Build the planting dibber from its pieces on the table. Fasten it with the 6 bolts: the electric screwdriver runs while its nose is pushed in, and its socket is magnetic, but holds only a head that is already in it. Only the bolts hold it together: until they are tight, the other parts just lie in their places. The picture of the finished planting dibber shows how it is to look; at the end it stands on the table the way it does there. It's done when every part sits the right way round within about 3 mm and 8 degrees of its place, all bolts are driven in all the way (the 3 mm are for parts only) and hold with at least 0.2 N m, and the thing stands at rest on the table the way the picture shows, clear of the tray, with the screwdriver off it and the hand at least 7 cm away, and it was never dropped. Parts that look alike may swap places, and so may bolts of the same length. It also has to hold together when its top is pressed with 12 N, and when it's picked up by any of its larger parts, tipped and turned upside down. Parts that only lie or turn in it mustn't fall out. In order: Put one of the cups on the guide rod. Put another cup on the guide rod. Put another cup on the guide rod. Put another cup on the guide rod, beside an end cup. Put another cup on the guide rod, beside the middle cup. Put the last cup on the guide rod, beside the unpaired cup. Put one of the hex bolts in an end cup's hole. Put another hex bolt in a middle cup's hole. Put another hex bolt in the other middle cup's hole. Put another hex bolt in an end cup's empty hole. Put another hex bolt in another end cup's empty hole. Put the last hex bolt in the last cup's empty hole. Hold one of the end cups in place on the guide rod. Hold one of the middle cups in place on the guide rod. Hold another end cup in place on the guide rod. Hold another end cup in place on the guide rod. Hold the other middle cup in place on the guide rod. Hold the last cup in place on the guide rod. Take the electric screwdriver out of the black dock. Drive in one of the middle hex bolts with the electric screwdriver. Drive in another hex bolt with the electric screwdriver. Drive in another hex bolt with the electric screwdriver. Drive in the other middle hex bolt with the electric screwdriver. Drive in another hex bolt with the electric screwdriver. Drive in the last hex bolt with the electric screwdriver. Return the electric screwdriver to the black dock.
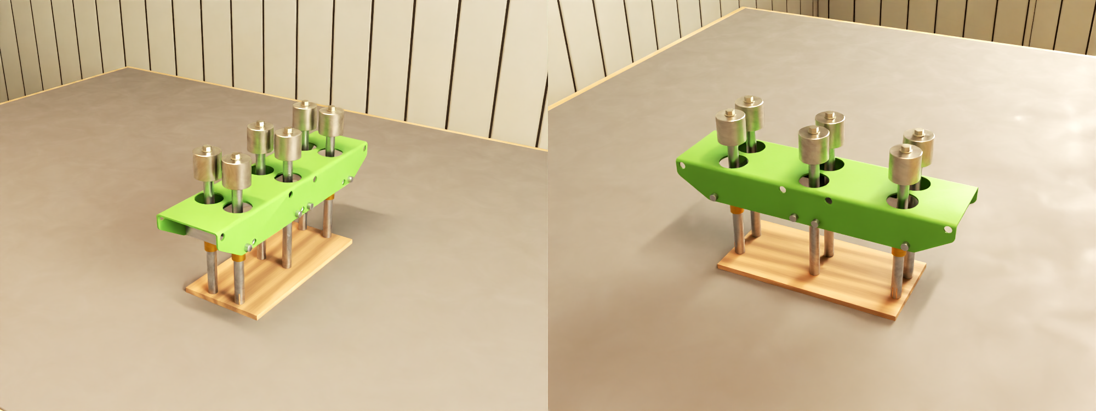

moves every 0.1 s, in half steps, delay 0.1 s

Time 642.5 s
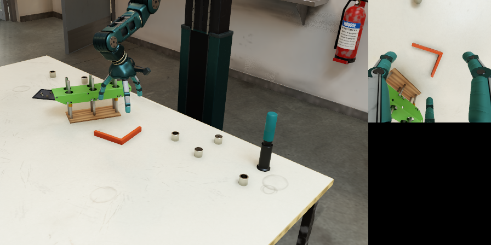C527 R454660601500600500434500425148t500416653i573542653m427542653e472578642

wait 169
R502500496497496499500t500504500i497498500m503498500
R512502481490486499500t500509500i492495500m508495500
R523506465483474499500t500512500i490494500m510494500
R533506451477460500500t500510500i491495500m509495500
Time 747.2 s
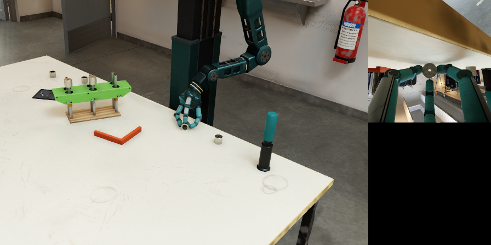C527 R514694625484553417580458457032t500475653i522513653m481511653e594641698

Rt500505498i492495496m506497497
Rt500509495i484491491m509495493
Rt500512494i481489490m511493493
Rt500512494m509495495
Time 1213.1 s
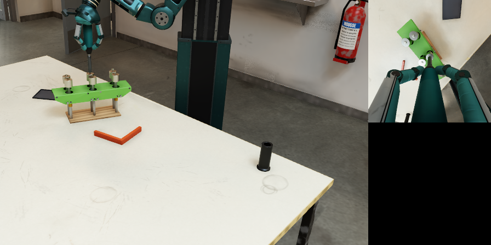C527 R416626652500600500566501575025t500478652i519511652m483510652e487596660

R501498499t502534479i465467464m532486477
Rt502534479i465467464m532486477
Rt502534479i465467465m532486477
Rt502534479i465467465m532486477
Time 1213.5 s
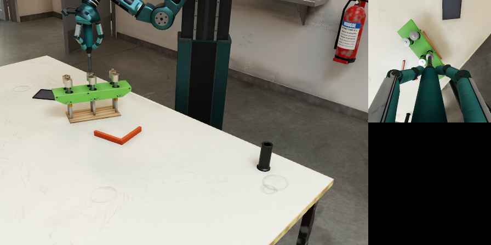C527 R416626652499600500566501575025t500478652i519511652m483510652e487596660

Rt502534479i465467465m532486477
Rt502534479i465467465m532486477
R500502500t502534479i465467465m532486477
R500504500t502534479i465467465m532486477
R500508500t502534479i465467465m532486477
R500510500t502534479i465467465m532486477
Rt502534479i465467465m532486477
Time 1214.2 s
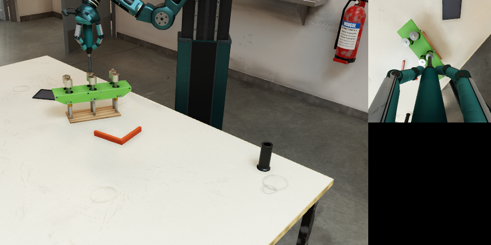C527 R416626652499600500566501575025t500478652i519511652m483510652e488596660

Rt502534479i465467464m532486477
Rt502534479i465467465m532486477
R500508500t502534479i465467465m532486477
Rt502534479i465467465m532486477
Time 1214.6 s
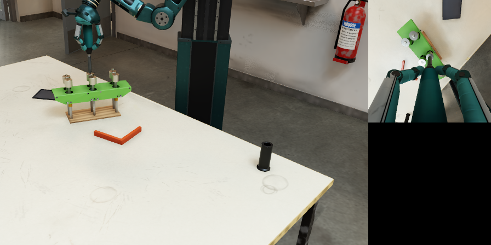C527 R416627652499600500566501575025t500478652i519511652m483510652e488596660

Rt502534479i465467465m532486477
Rt502534479i465467464m532486477
R500508500t502534479i465467464m532486477
Rt502534479i465467465m532486477
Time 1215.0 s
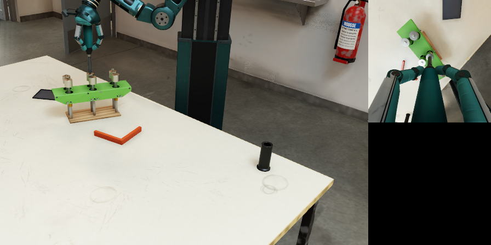C527 R416627652499600500566501575025t500478652i519511652m483510652e488596660

Rt502534479i465467465m532486477
R500508500t502534479i465467465m532486477
Rt502534479i465467464m532486477
Rt502534479i465467464m532486477
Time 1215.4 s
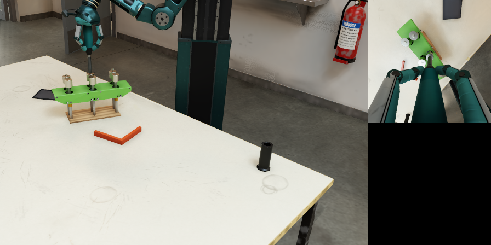C527 R416627652499600500566501575025t500478652i519511652m483510652e488596660

Rt502534479i465467465m532486477
Rt502534479i465467465m532486477
R501508499t502534479i465467465m532486477
Rt502534479i465467464m532486477
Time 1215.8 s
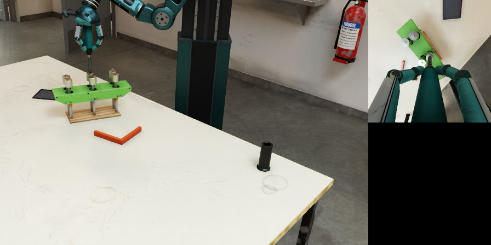C527 R416627652500600500566501575025t500478652i519511652m483510652e488596660

Rt502534479i465467465m532486477
R500508500t502534479i465467465m532486477
R500508500499500499500t502534479i465467465m532486477
Rt502534479i465467464m532486477
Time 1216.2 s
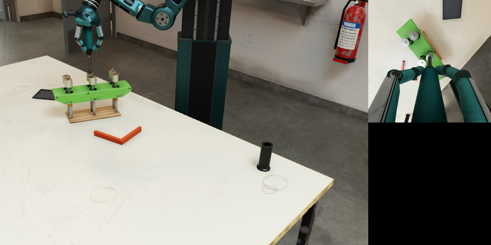C527 R416628652499600500566501575025t500478652i519511652m483510652e488596660

Rt502534478i465467464m532486477
R500508500t502534479i465467465m532486477
Rt502534479i465467465m532486477
R500508500t502533479i465467464m532486477
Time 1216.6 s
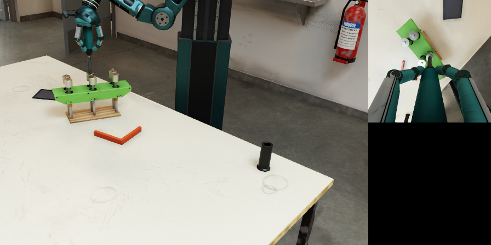C527 R416628652500600499566501575025t500478652i519511652m483510652e488596660

Rt502534479i465467465m532486477
R500510500t502534479i465467465m532486477
Rt502534479i465467465m532486477
Rt502534479i465467465m532486477
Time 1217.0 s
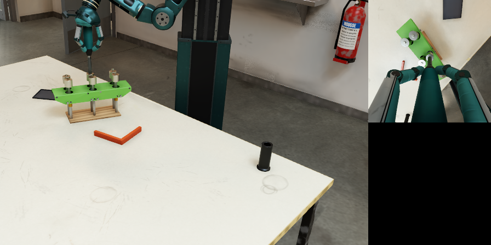C527 R416628652500600499566501575025t500478652i519511652m483510652e488596660

Rt502534479i465467465m532486477
Rt502534479i465467465m532486477
Rt502534479i465467465m532486477
Rt502534479i465467465m532486477
Rt502534479i465467465m532486477
Rt502534479i465467465m532486477
Rt502534479i465467465m532486477
Rt502534479i465467465m532486477
Rt502534479i465467465m532486477
Rt502534479i465467465m532486477
Rt502534479i465467465m532486477
Rt502534479i465467465m532486477
Rt502534479i465467465m532486477
Rt502534479i465467465m532486477
Rt502534479i465467465m532486477
Rt502534479i465467465m532486477
Rt502534479i465467465m532486477
Rt502534479i465467465m532486477
Rt502534479i465467465m532486477
Rt502534479i465467465m532486477
Rt502534479i465467465m532486477
Rt502534479i465467465m532486477
Rt502534479i465467465m532486477
Rt502534479i465467465m532486477
Rt502534479i465467465m532486477
Rt502534479i465467465m532486477
Rt502534479i465467465m532486477
Rt502534479i465467465m532486477
Rt502534479i465467465m532486477
Rt502534479i465467465m532486477
Rt502534479i465467465m532486477
Rt502534479i465467465m532486477
Rt502534479i465467465m532486477
Rt502534479i465467465m532486477
Rt502534479i465467465m532486477
Rt502534479i465467465m532486477
Rt502534479i465467465m532486477
Rt502534479i465467465m532486477
Rt502534479i465467465m532486477
Rt502534479i465467465m532486477
R501500499t502534479i465467465m532487477
R501478499t502534479i465467465m532487477
R507460502500502500500t502534479i465467465m532487477
R519450510500508500500t502534479i465467464m532487477
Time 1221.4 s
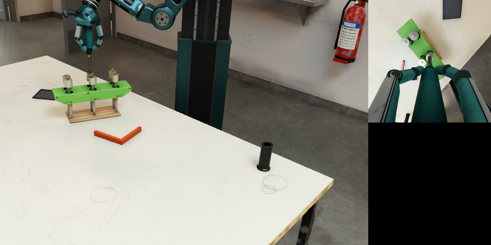C527 R416627652500600500566501575025t500478652i519511652m483510652e488596660

R543454521500516500500t502534479i465467464m532487477
R573470534500526500500t502534479i465467464m532487477
R587488540500530500500t502534479i465467464m532487477
R576506537499526499500t502534479i465467464m532487477
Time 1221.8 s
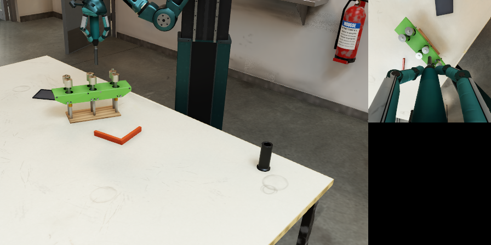C527 R425618656499600500574501567025t500478652i519511652m483510652e492599662

R551518527499520499500t502534479i465467464m532487477
R526524514t502534479i465467464m532487477
R508522506501504499500t502534479i465467464m532487477
R501512501t502534479i465467464m532487477
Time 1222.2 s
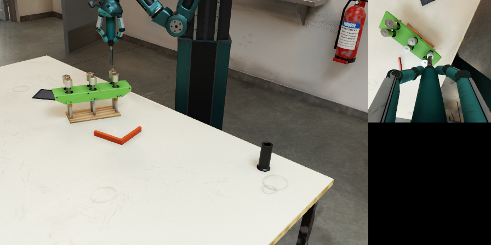C527 R437621662499600499583501555025t500478652i519511652m483510652e503604662

Rt502534479i465467464m532487477
Rt502534479i465467464m532487477
Rt502534479i465467464m532487477
R500498500t502534479i465467464m532487477
